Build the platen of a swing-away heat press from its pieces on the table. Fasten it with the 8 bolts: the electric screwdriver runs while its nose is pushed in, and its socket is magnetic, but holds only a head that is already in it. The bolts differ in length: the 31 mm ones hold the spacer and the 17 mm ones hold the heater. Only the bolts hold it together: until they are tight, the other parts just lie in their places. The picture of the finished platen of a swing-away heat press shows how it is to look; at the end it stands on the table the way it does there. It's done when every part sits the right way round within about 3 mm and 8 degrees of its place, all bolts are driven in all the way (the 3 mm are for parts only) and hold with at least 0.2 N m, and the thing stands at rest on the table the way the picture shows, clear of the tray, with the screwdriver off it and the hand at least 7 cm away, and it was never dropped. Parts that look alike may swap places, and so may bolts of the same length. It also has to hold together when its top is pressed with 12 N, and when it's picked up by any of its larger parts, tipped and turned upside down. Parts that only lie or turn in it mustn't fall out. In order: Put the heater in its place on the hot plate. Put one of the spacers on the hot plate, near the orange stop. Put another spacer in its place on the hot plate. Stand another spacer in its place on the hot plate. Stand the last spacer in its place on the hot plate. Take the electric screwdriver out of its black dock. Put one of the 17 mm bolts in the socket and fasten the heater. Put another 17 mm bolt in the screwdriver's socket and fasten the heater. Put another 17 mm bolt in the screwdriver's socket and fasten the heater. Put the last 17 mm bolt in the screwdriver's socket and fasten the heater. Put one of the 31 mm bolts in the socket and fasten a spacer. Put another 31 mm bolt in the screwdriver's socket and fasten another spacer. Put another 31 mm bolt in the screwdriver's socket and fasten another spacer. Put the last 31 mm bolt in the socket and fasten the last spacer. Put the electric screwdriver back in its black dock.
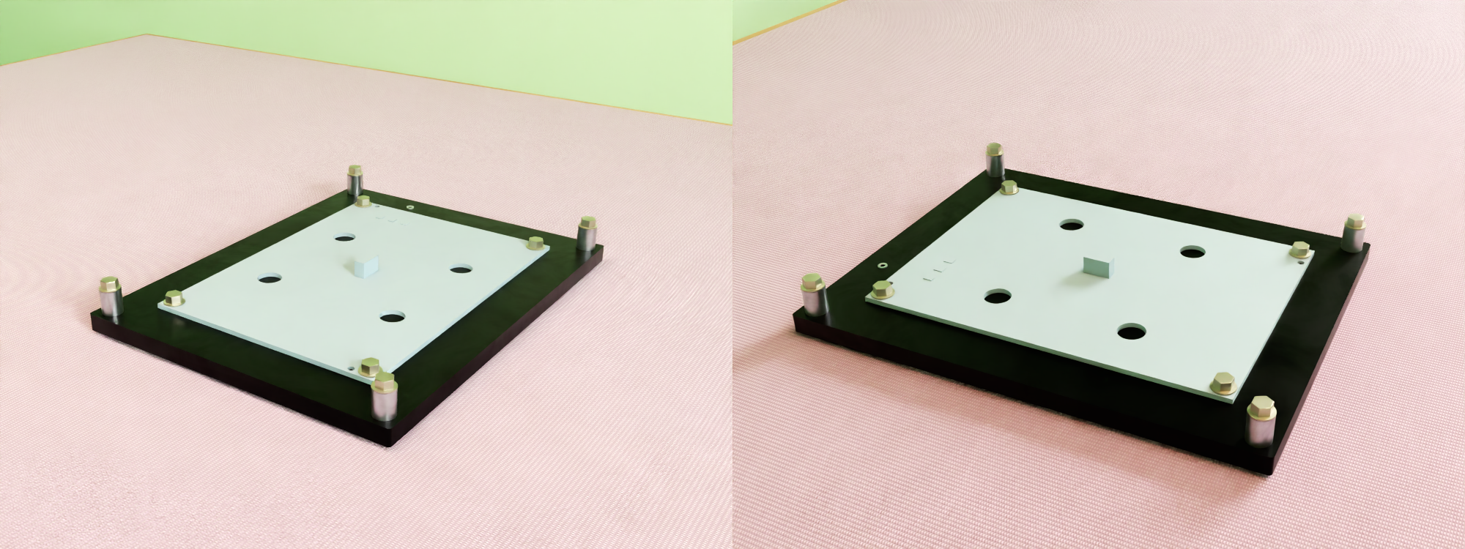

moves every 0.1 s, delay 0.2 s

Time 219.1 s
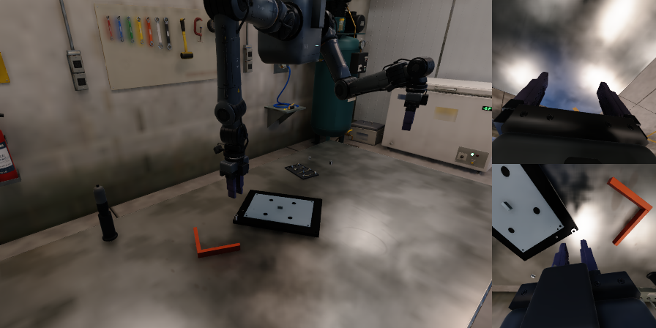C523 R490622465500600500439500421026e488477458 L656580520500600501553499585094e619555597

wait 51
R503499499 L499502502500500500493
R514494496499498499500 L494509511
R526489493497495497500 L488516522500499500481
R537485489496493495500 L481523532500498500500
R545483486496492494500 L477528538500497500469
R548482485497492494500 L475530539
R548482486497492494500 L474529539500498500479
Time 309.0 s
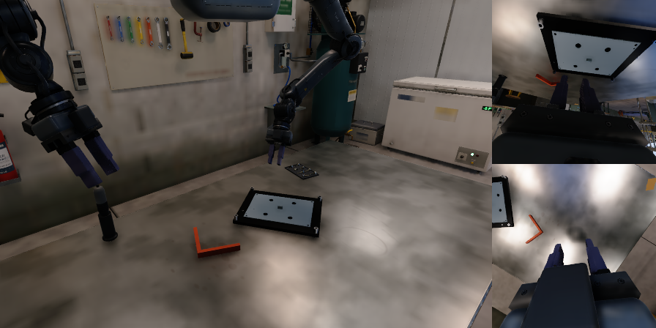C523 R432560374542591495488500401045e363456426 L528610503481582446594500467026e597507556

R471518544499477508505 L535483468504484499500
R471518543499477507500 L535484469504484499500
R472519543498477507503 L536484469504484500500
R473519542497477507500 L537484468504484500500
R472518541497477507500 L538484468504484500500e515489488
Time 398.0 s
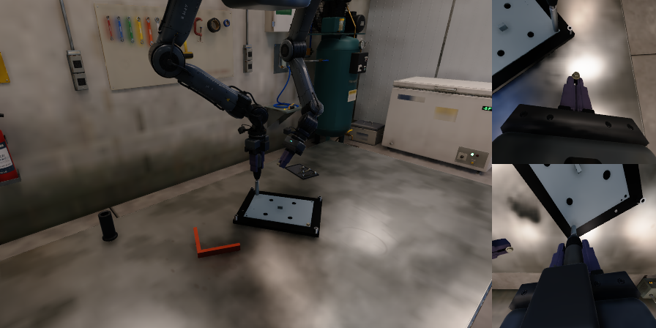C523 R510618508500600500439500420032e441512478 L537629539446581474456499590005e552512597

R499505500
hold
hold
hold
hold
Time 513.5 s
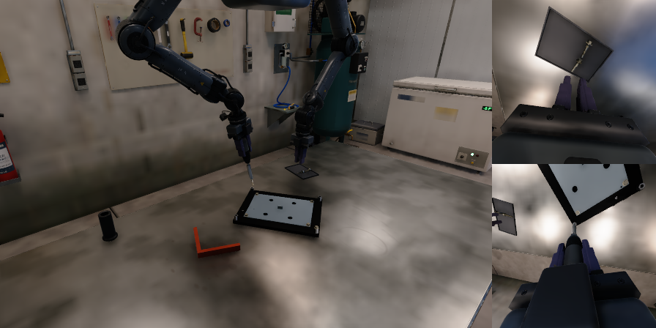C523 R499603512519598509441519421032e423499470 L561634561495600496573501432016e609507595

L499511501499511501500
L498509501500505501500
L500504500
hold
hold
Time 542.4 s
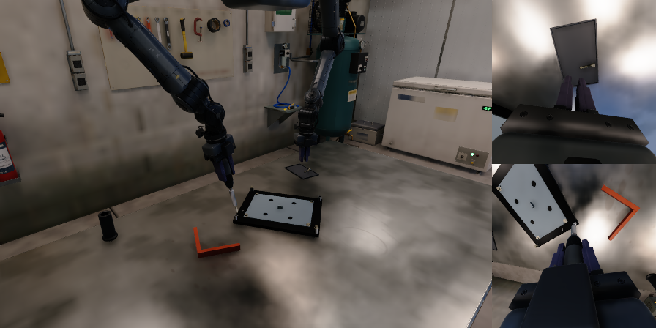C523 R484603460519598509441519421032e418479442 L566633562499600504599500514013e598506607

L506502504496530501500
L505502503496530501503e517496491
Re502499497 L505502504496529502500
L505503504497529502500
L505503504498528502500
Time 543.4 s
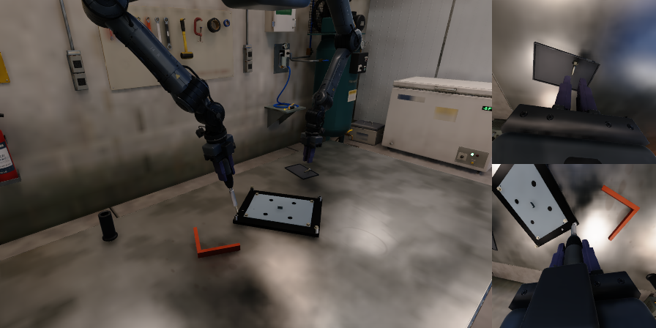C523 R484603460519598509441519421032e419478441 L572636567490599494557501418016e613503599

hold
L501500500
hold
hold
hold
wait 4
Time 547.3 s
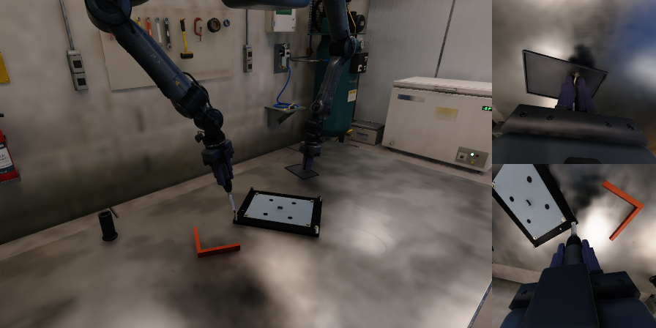C523 R483607462519598509441519421032e419481443 L571648568490599494555500416011e606509593

R506499503498500505500
R511498505497500507500 L500501500501500500489
R512498506496500508500
R511499506496500508500
R511499506496500508500
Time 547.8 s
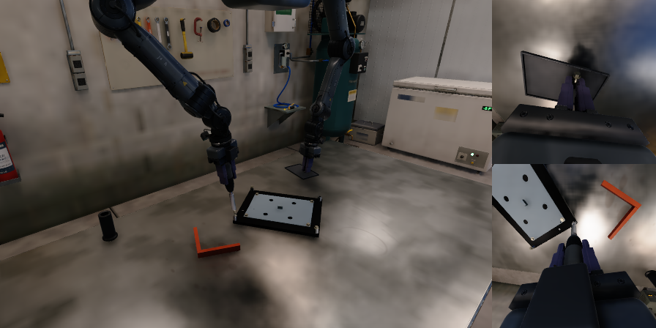C523 R486607463511599505440511421032e421484444 L571649568490599495555501416011e604510591

R509499504497500506500
R505499502499500503500
hold
hold
hold
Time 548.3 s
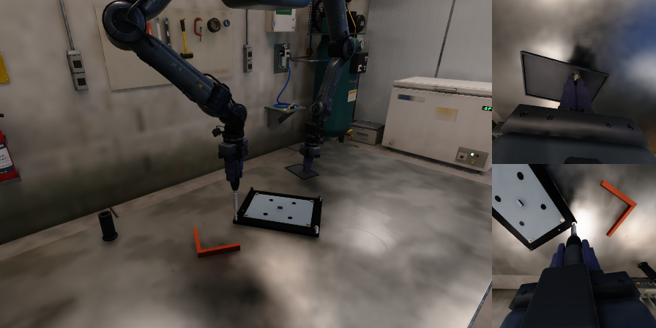C523 R490607465500600500439500420032e426492447 L571649568490599495555501416005e604510591

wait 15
R500501500
R501503501
R501504501
R501504501
R501503500
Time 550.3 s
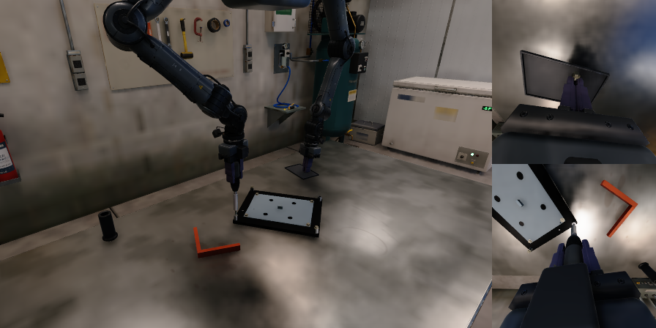C523 R490608465500600500439500421032e426492447 L571649568490599495555501416005e604510591

R501502500
R500502499
hold
R499502498
R498502498
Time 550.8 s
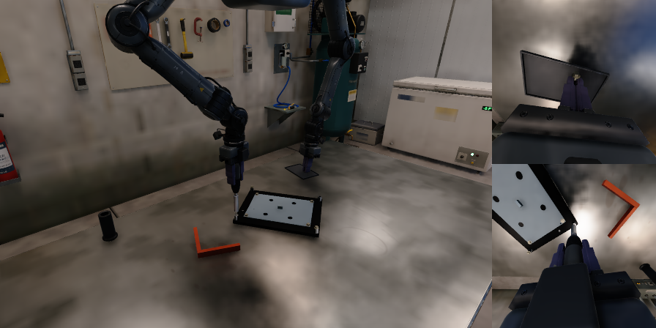C523 R490610465500600500439500420032e427493448 L571649568490599495555501416005e604510591

R498502498
R498502498
hold
R499503499
R500503500
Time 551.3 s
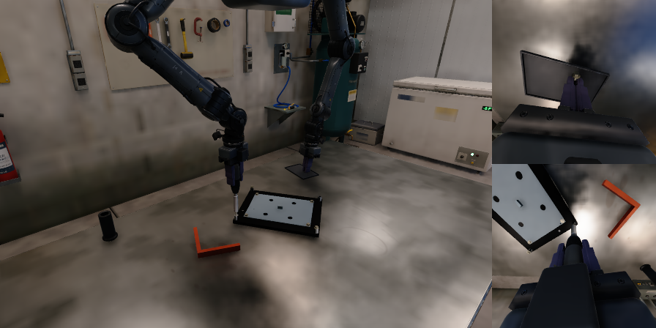C523 R490610465501600501439501420032e427493448 L571649568490599495555501416005e604510591

hold
R502501501
hold
hold
R499499499
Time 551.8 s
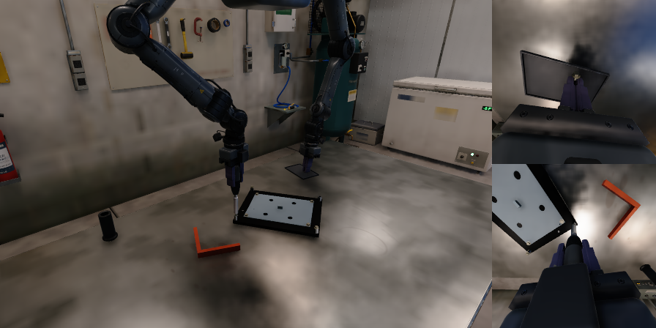C523 R490611465500600500439500421032e427494448 L571649568490599495555501416005e604510591

R499500499
hold
hold
hold
hold
hold
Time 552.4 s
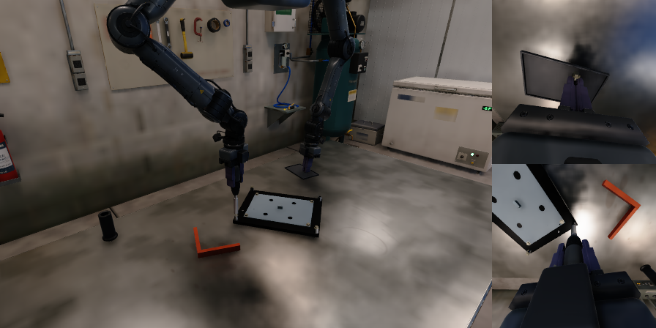C523 R490611465500600500439500421032e427494448 L571649568490599495555501416005e604510591

hold
R500500500 L500495500
R499502500 L500484500
R500503500 L501475500500499499500
R500504500 L500470499500497499500
R500504500 L499473498500491499500e515486514
R500503500 L498484498501481499500
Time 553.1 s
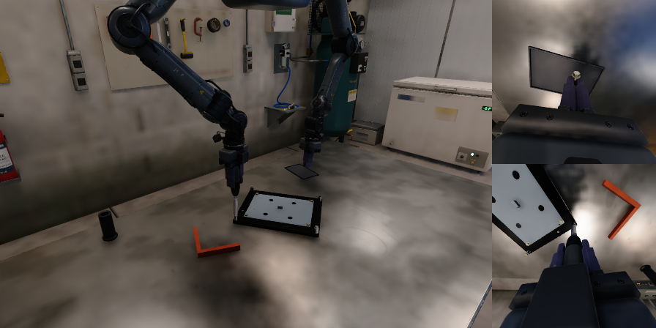C523 R490612465500600500439500420032e428494449 L571643568490599495555501417005e609507595

L497494497502474498500
L496497496503471498500
L496497496503470498500
R499503500 L496497496503470498500
L495498497504470498500
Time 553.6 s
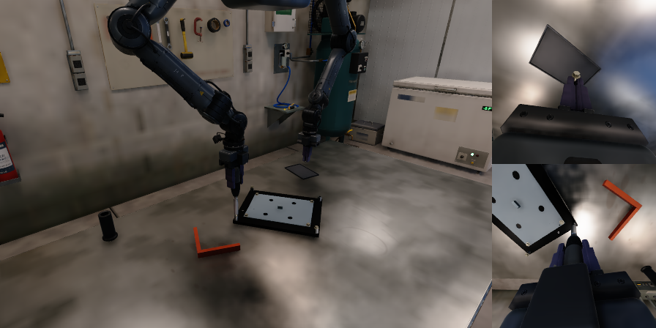C523 R490613465500600500439501420032e428495449 L570634565496600496585501448005e609503602

L496498497504470499500
R500503500 L495498496503470499500
L495497497504470500500
L494497497504470501500e486502505
R499503500 L495497496504470501500
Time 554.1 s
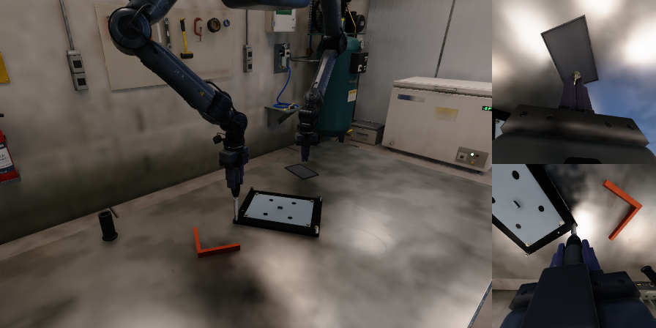C523 R490613465500600500439500420032e428495449 L567633563500600502600500504005e600505606

L494497496503470501500
R499503500 L493498497503470501500
L494498497503470502500
R499503500 L495497496503470503500
R499504500 L494496496503470503500
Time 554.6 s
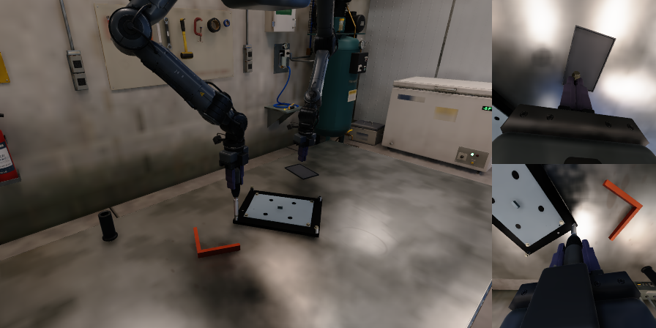C523 R490614465500600500439500420032e428495449 L564631561495600507580500559005e591506609

L494497495502470503500e480500504
R499503500 L494498495502470503500
L494498495502470503500
R499504500 L493497494501470504500
L492497493500470506500
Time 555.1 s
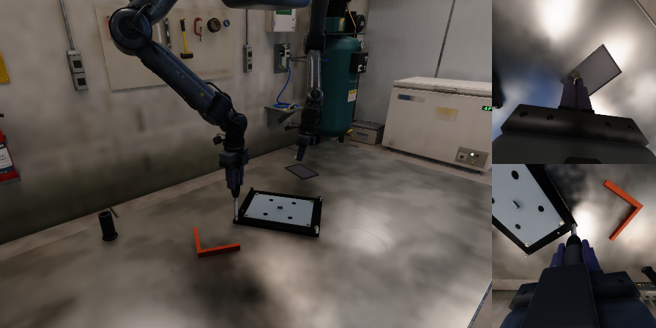C523 R490614465500600501439501420032e428495449 L561630558485599506534499594005e579506612

L489497490500472509500
R500503501 L484496486499474514500e479505492
L479496482497478519500
R499504500 L475495480495482523500
R499504500 L472495478493485523500
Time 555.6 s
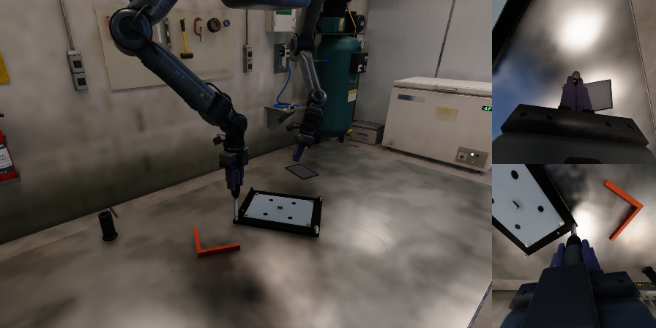C523 R490614465500600500439500421032e428495449 L554628552466594493480500598005e565507611

L472498477492487521500
L474503479493491516500
L479508484496496508500
R500504500 L486509491499499503500
L494505497
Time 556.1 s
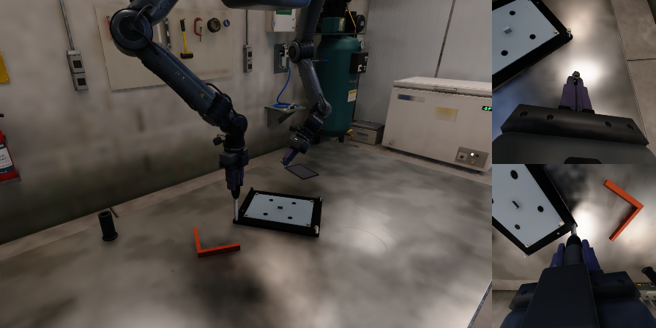C523 R490615465500600500439500420032e429496449 L539628540439574471457500590005e562513599

R500504501
hold
R499505500
hold
hold
hold
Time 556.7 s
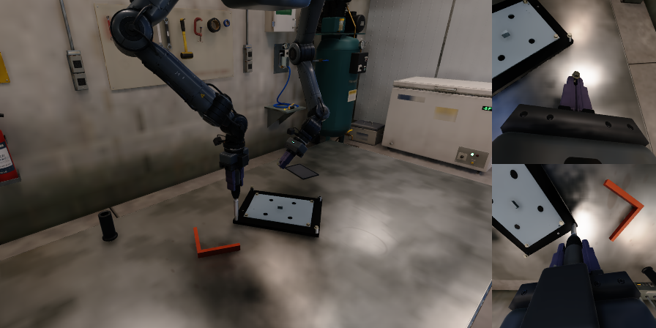C523 R490615465500600500439500420032e429496449 L536630538438573471457499590005e562515595

hold
hold
hold
hold
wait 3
R499504500
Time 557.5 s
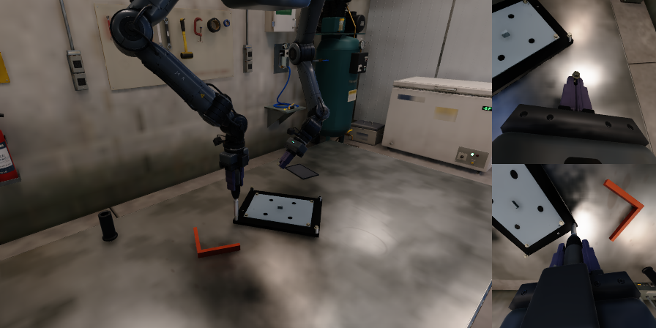C523 R490615465500600500439500420032e429496449 L536630539438573471457499590005e562515595

R499497500
R499489500
R497483498501500498500
R494477496502500495500
R490472493504500492500
R489469494505500489500
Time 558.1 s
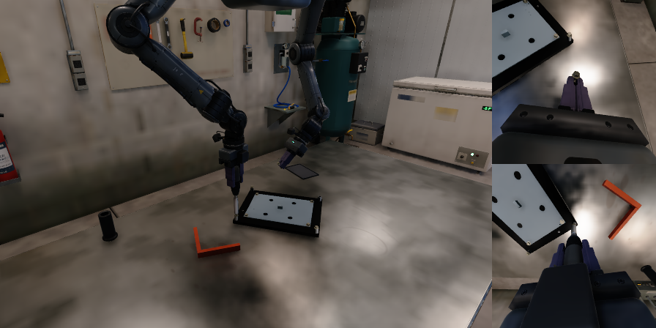C523 R490610465501600501439502421032e426493448 L537629539438573471457499590005e561515595

R494473501505500489500
R502481513505500490500
R512489527505501492500e497495501
R517494537504501493500
R522497543504501493500
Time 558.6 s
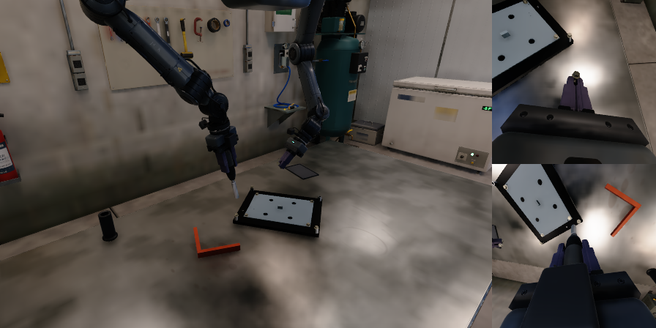C523 R487596465520598510441520421032e417477442 L536629538438573471457499590005e562515595

R523499546504501493500
R524499546504501493500
R524498547504501493500
R523497546504501493500
R523497546504501493500
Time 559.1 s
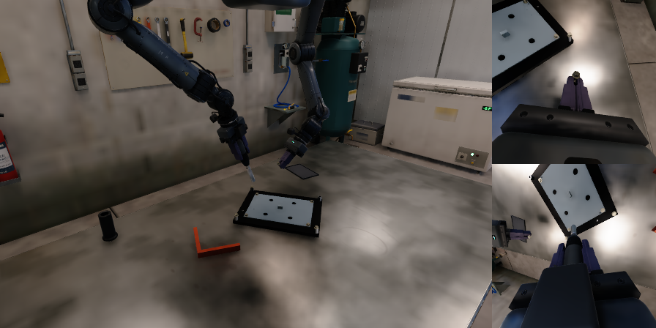C523 R497595486531594516443532424032e417485451 L537629539438573471457499590005e562515594

R524498546504502493500e508521526
R525498546504502493500
R522497542504501494500
R518498536503501495500
R515504525502501497500
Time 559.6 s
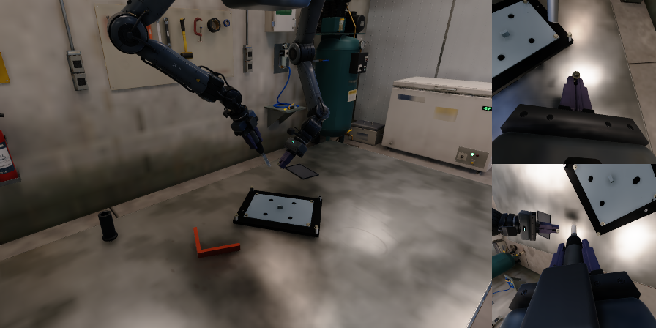C523 R512594515545586523446546429032e421496465 L537630539438573471457499590005e562515595

R512508515501501498500
R506506505
R501501501
hold
hold
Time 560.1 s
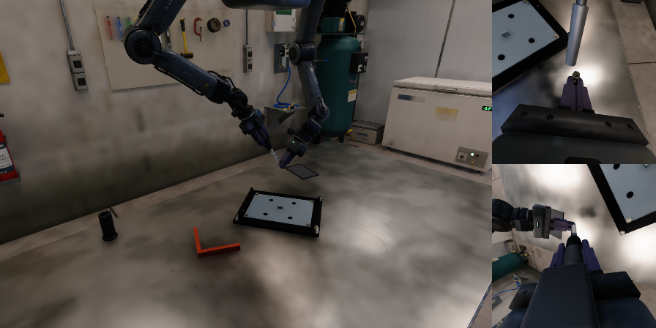C523 R519596527550583524448551432032e425502475 L537630539438573471457499590005e562515595

hold
hold
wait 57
L500499498497502498500
L501497496493505496500
L501496495490507495500
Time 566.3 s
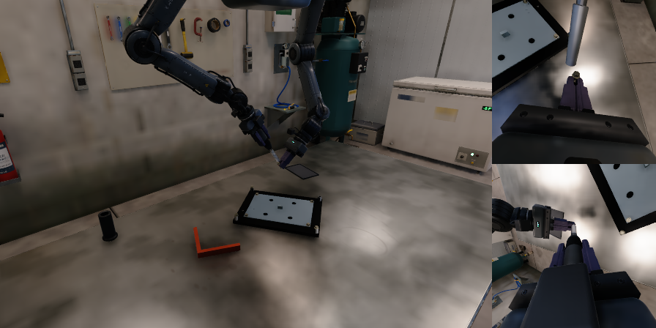C523 R519596527550583524448551432032e425502475 L537629538438573470457500590005e562515595

L502496493490508495500
L502496492490507495500
L502496493490507496500
L500495496493505498500
L499494496497502499500
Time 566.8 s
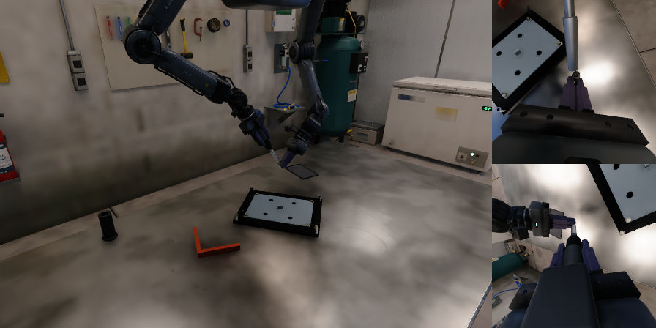C523 R519596527550583524448551432032e425502475 L537627535441573465470521593005e562514597

L497495498
L497497500
R500500500498496499500 L499498499501499501500
R500500500495490497500 L499498498503498501500
R500500500489481494500 L499498497503497502500
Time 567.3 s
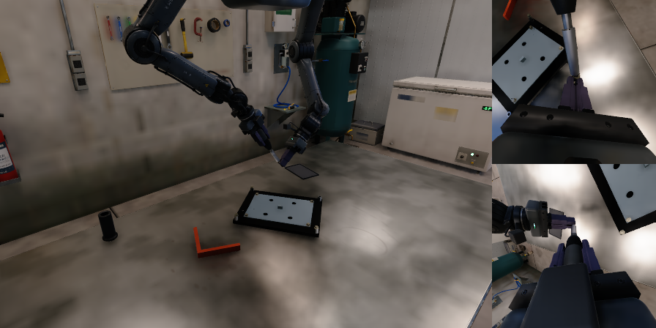C523 R519596527550583524448551432032e425502475 L537625534441572464474525593005e562513599

R500500501483472492500 L498499498503497502500
R501500501481467491500 L499499499503498502500
R501500500481466490500e510504482 L500499500503498502500
R500500500480466489500 L499499499503497502500
R500500501480467490500 L499499500503497502500
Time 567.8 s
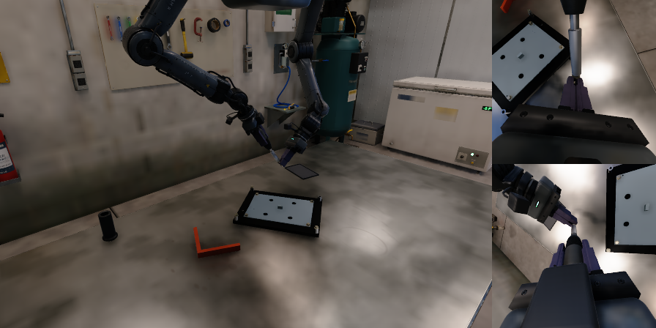C523 R519596527549583524487535407032e427503470 L536625534441573466469519593005e561513598

R501500501484471492500 L499500501503498502500
R501501500488478494500 L500500500502498501500
R500500500497495498500 L500499499501498501500
R499500502508513503500 L499498501501499501500
R500500501515523507500 L500499501502499501500
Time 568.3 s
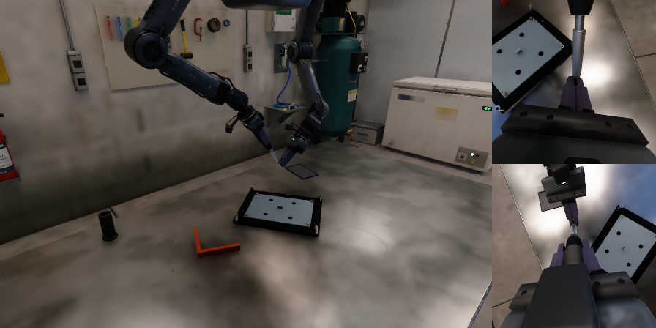C523 R519596526550583524543500410032e432504463 L537625534440573467465513593005e560514598

R500500500518528509500
R500500500518529509500e495498509 L500500500502498502500
R499500501518529509500 L499500501503497502500
R500500500519530509500 L499500501503497502500
R500500501518530509500 L499500502503498502500
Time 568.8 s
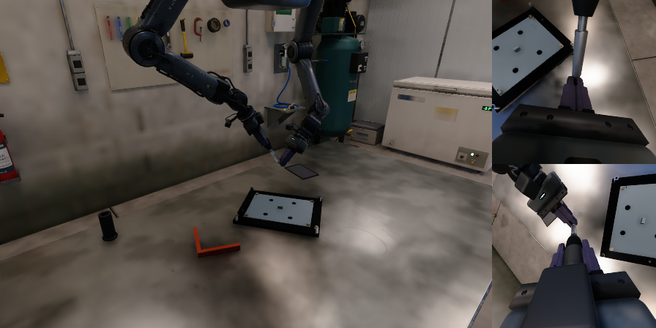C523 R519596527550583525496531405032e428503468 L536625534439573468461508592005e560514597

R501499501516526507500 L500499502504497502500
R501499500513520506500 L500499502505497502500
R500499500508512504500 L499500501503498501500
hold
hold
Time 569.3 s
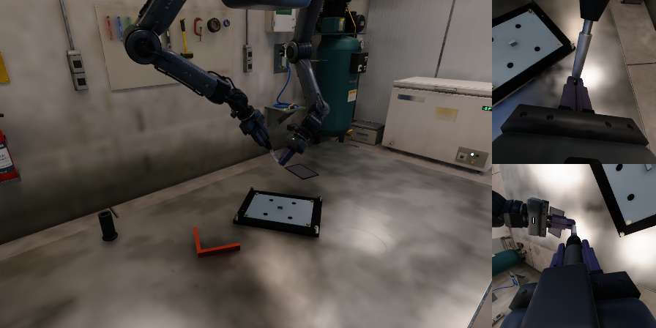C523 R519596527550583525449551431032e425502474 L536625535438573471457500590005e559514597

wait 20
L500500500500500500514
hold
hold
hold
hold
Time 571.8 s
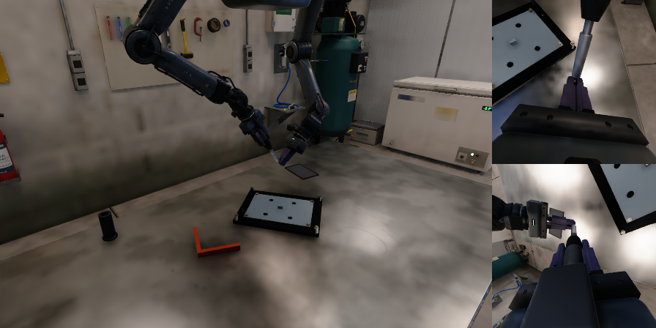C523 R519596527550583525448552432032e425502475 L536625535439573470456500590006e559514597

L507494503
R501500499 L517486507501500499500
R509499494499500501500 L528481509503499494500
R519499486498499504500 L535477508505497490500e498485527
R529498478497498506500 L541475506508496486500
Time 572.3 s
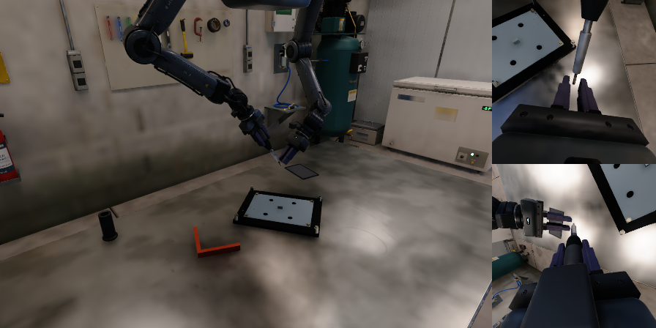C523 R519596527550583525448552432032e425502475 L539622536439574471456500590019e559512600

R537497472496498507500e526517492 L546475505509496482500
R540497469495498508500 L549478505510496481500
R542497469495498508500 L551481506511495480500
R543497469495499507500 L554483508512495479500
R542497469495499508500 L554486510513496480500e517494511
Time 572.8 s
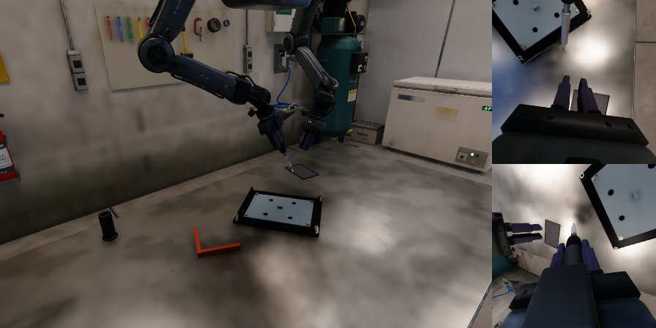C523 R535596515539590520445540427032e437510472 L563608541465591480450499587019e557504613

R540498470495499508500 L546489508511496483500
R538498471496499507500 L534492506508497487500
R530505476497499506500 L517497504505498493500
R523512482497499505500
R514517489498499503500
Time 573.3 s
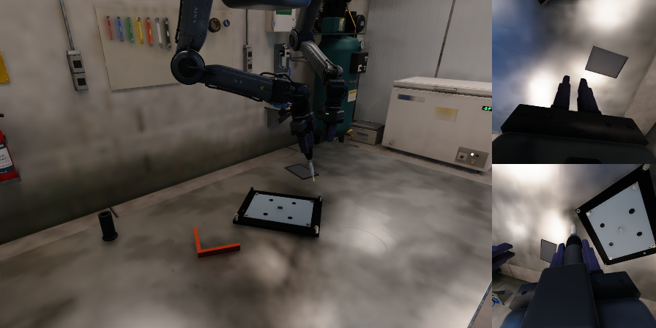C523 R558595498524596512442524423032e459519477 L589601545498600499443499582019e565501619

R506518494499500501500
R501512498
R500504500
hold
hold
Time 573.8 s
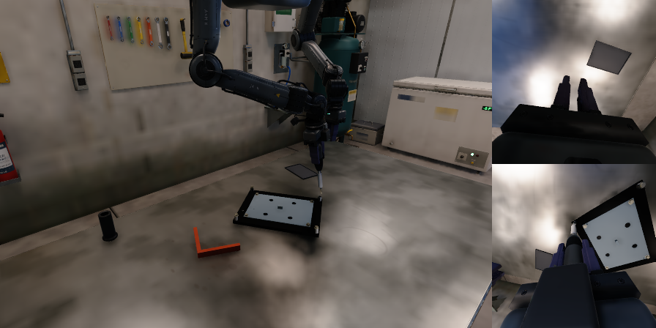C523 R565603492519598510441519421032e471521476 L590601545500600501443499582019e566501619

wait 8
R500500500
R499503501
R498507502
R497507502
R498506501
R499504501
